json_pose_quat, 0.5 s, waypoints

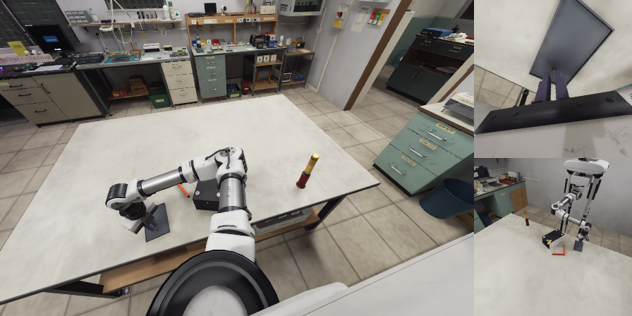R 589 234 40, -6 -7 -100, 77 -64 0, 10. Base. Head -17 47. Camera 247 -23 712, 66 -20 -73, -29 -96 0
{"arm": {"position": [0.589, 0.234, 0.040], "rotation": [0.018, 0.904, 0.425, -0.040], "gripper": 0.010}, "base": [0.000, 0.000, 0.000], "head": [-0.298, 0.813]}

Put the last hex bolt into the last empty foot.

{"arm": {"position": [0.595, 0.238, 0.019], "rotation": [0.017, 0.928, 0.369, -0.040], "gripper": 0.020}, "head": [-0.296, 0.813]}
